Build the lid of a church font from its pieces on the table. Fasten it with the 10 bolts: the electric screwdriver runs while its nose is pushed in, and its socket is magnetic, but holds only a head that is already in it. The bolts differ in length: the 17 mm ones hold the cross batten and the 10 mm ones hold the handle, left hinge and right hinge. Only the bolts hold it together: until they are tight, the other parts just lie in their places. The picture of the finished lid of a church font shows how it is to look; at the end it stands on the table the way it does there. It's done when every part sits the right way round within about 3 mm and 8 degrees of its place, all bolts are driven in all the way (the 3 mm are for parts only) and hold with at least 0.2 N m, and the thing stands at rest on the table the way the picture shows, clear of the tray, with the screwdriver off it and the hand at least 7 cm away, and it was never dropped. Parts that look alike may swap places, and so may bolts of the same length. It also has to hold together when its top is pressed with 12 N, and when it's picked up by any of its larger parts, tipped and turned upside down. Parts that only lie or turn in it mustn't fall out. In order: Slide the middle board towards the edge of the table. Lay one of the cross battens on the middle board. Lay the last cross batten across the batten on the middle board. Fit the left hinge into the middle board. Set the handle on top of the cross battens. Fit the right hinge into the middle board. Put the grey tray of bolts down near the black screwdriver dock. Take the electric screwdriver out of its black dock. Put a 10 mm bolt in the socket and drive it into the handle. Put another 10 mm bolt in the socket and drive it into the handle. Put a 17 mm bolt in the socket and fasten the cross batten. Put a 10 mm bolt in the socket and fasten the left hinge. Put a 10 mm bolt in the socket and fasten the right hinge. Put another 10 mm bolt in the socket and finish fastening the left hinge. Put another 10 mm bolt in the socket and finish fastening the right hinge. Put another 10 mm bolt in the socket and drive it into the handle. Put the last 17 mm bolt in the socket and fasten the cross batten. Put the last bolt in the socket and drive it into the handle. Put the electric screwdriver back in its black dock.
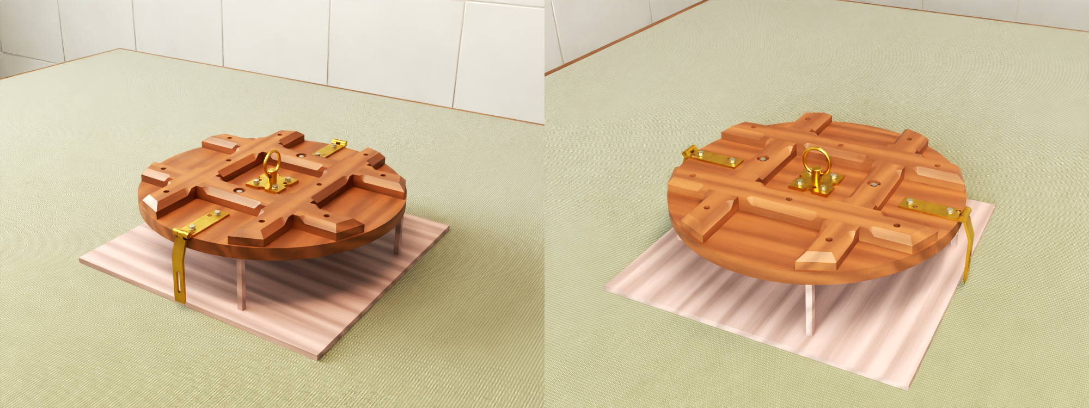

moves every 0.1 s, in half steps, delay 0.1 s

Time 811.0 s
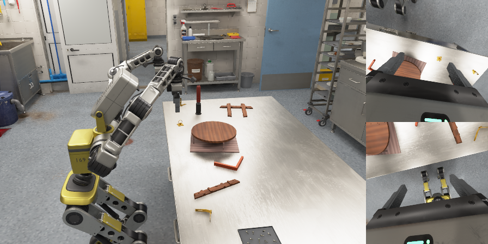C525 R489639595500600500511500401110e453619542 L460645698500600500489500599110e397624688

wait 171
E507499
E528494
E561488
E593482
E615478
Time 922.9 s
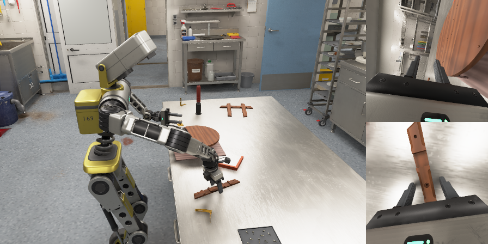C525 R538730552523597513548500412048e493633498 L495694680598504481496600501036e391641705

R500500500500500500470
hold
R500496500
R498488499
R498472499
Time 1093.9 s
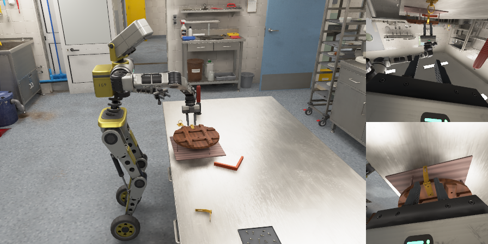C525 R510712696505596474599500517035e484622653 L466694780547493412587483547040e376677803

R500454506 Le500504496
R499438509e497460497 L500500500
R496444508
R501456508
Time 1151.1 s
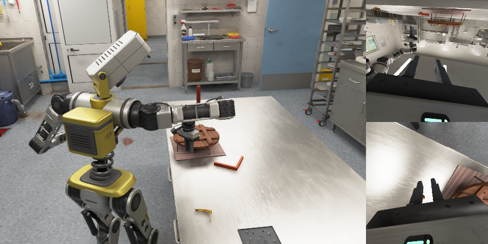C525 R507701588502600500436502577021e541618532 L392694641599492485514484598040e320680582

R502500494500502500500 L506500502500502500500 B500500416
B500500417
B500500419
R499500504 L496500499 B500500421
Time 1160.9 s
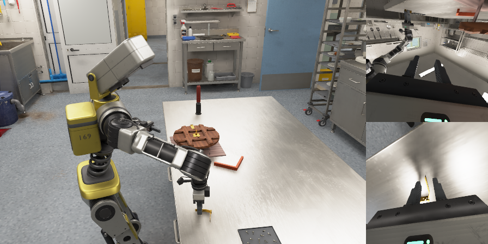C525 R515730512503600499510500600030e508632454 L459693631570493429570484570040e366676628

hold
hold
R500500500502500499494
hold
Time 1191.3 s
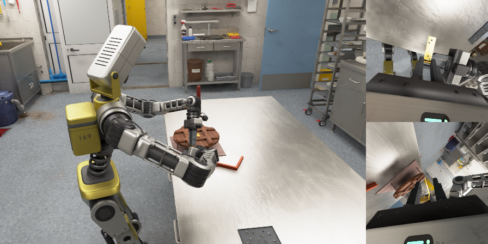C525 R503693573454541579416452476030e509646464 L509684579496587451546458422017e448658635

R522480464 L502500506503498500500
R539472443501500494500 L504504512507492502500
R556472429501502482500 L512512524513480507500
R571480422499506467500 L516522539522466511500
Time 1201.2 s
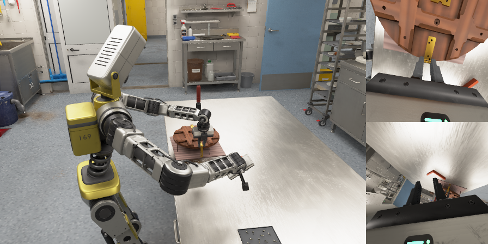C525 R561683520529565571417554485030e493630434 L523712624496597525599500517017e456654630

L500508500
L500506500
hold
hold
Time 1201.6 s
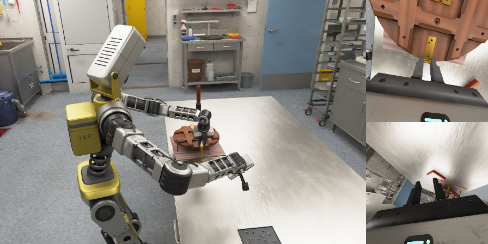C525 R561683520529565571417554485030e493630434 L523712624495596526598501517017e456654629

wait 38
E492500
E471500
E441500
E408500
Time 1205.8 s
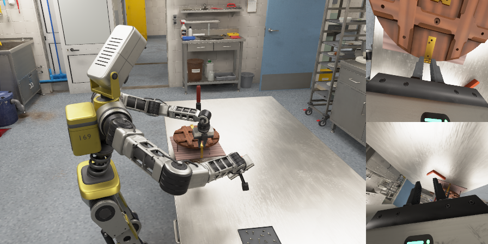C525 R561683520529565571417554485030e493630434 L523712624495596526598500517017e456654629

E380500
E359501
E349501
E349501
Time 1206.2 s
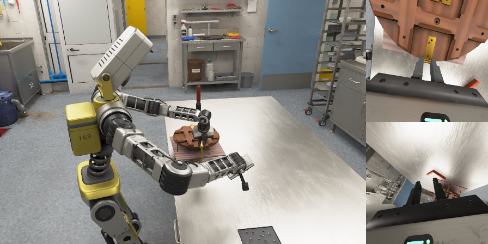C525 R561683520529565571417554485030e493630434 L523712624495596526598500517017e456654629

E360500
E381500
E410500
E445500
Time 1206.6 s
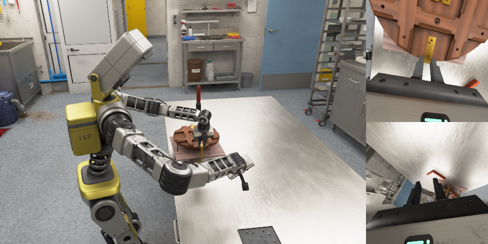C525 R561683520529565571417554485030e493630434 L523712624495596526598500517017e456654629

hold
hold
hold
hold
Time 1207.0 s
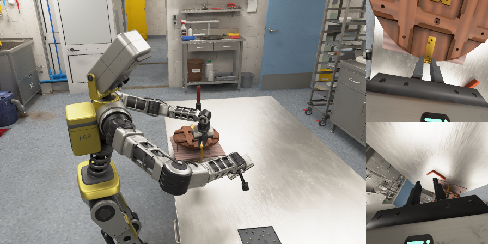C525 R561683520529565571417554485030e493630434 L523712624495596526598500517017e456654629

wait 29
R502502499500500500504
R502506495497498497500 L500504500500500500500
R503512488491492495513 L500500500500500500518
R505522472482484488500
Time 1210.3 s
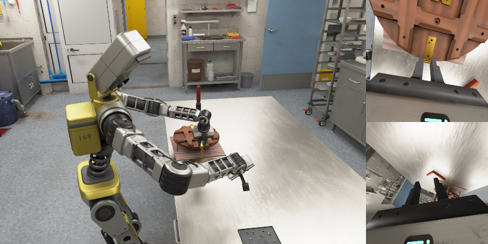C525 R561684519529565570418555483046e493630434 L523712624495596526598500517017e456654629

R508534457471478482514
R510542448464472478500
R511546445462468477514
R513548444459468476500e507496506 L500492500
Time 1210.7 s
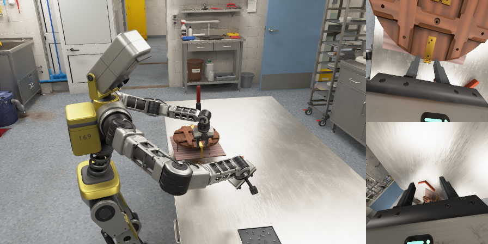C525 R563691510527576559431558457074e493630434 L523712624495596526598500517035e456654629

R515548443459468476510 L499480498
R517546443460468478500 L500460496
R515548439460466483508 L501440497499500498500
R515546439460464487500 L493440509499498492500
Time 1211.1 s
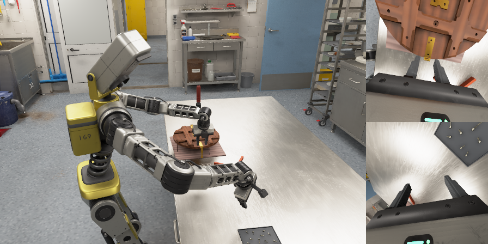C525 R566702498528586542455550426093e495630435 L523706624495596526599500517035e456652630

R512548442461462491507 L480458530496494486500
R513548444460460493500 L469480550492492482500
R512546442460460493507 L462498564492490475500
R512542442462462493500 L458508570491490474500
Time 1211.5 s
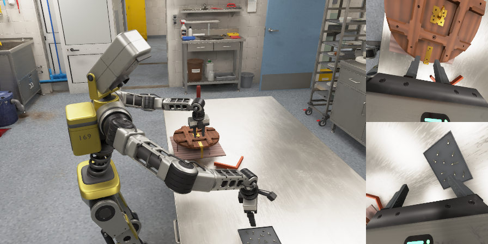C525 R569712485525594523483527405107e497632438 L518698631506597522597489522035e449651640

R510542443463462494503 L459508572489490474500
R511534454470470496500 L459506572489488474500
R507524471479480496500e509500511 L458508570489488474500
R504512483488488498500 L466506556490492478500
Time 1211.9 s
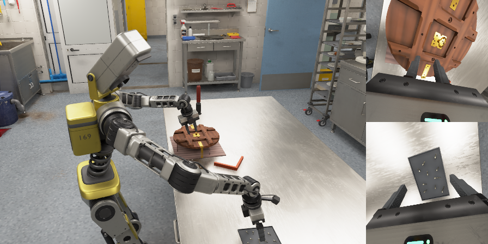C525 R571720474525597505508503400110e500635442 L509700647524596516591472531035e429653653

L477504538494496485500
L489502520497498493500
L495500509
hold
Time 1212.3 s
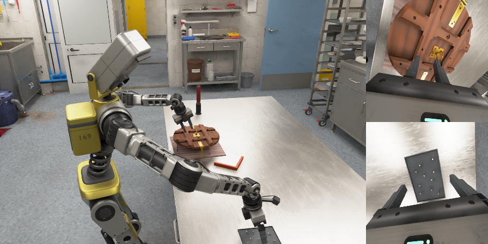C525 R572721473525597503512500401110e500634443 L505701654533594513587465535035e416652657

hold
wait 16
R500502500
R500508500499500498500
R501516502
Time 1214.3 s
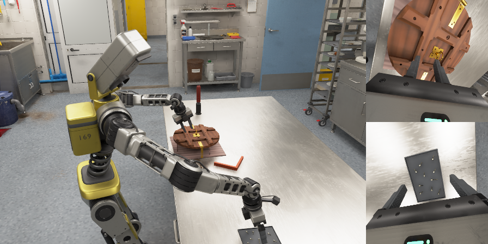C525 R572721473525597503512500401110e500634443 L505701654532594513587465535035e416652657

R503526503
R506532504
R505530502
R503524501
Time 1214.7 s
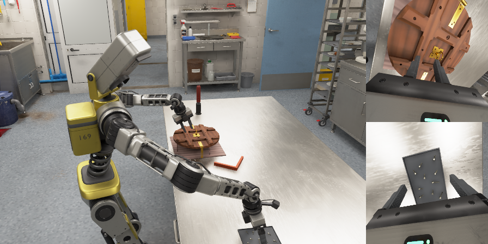C525 R572727474526597503512500401110e502637445 L505701654532594513587465535035e416652657

R503516501
R501510502
hold
hold
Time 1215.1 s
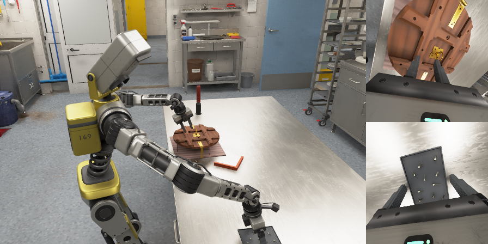C525 R573730474526597503512500401110e502639447 L505701654532594513587465535035e416652657

R499500498500500500493
hold
R500500500
R500500500500500500493
hold
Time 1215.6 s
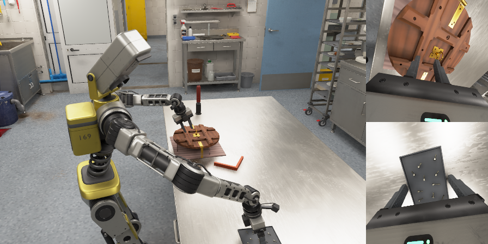C525 R573730474526597503512500401096e502639447 L505701654532594513587465535035e416652657

R502500499500500500493
hold
hold
hold
R500496500
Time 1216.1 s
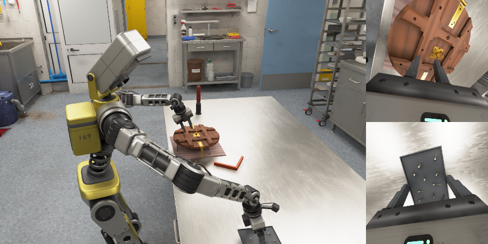C525 R573730474526597503512500401096e502639447 L505701654532594513587465535035e416652657

R500492500
R500480500
R500468500
R503464503
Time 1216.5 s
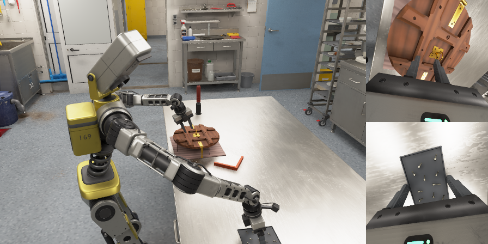C525 R572729473525597503512500401096e502638446 L505701654532594513587465535035e416652657

R499466503
hold
R500486500
hold
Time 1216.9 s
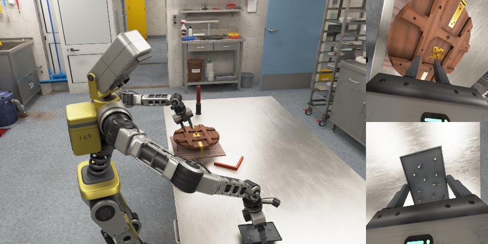C525 R572724473526597503512500401096e501636444 L505700654532594513587465535035e416652657

hold
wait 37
R498492501500504500500
R496490502500506500500
R491484504499512498500
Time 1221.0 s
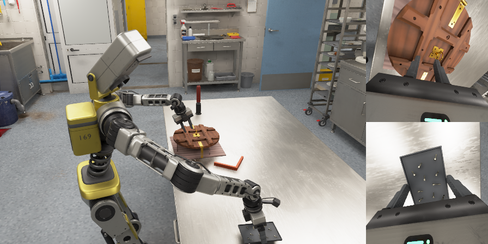C525 R572724474525597503511500401096e501636444 L505701654532594513587465535035e416652657

R484478503499518498500
R479472502500526500500
R476470504500532500500
R473468507500534500500
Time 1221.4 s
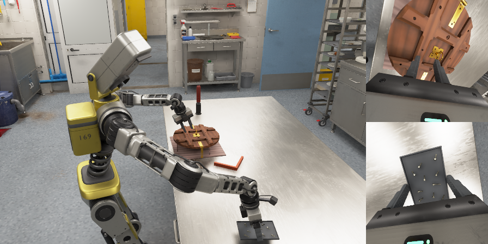C525 R569721474526597499497499400096e500634442 L505701654532594513587465535035e416652657

R470468506500534500500e494482487
R472468506501536497500
R472472506502536499500
R472470506500536500500
